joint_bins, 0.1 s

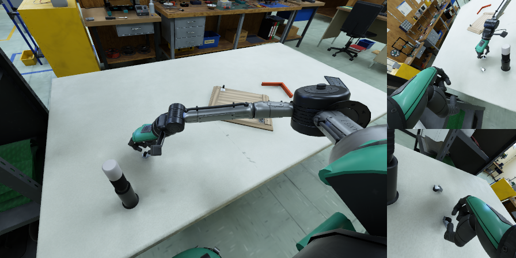R joints 76 48 -93 103 61 -36 16, 503 -67 24, 3 4 -100, 65 76 5, 10, tips 17 29 106, 17 65 108, 6 43 74, -10 40 65, -21 39 59. L joints 57 58 -14 110 87 -97 -8, 471 269 333, 0 0 -100, -71 71 0, 17, tips 17 -24 106, 17 -70 108, 7 -44 74, -10 -40 66, -21 -40 59. Torso joints 233. Base. Head -27 40. Camera 135 -39 523, 59 -35 -73, -45 -89 6

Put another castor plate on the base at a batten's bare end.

127 127 128 127 127 129 128 30 128 128 128 128 128 128 128 128 128 128 128 128 128 128 128 128 128 128 128 128 128 128 45 128 128 128 128 128 128 128 128 128 128 128 128 128 128 128 128 128 128 128 128 128
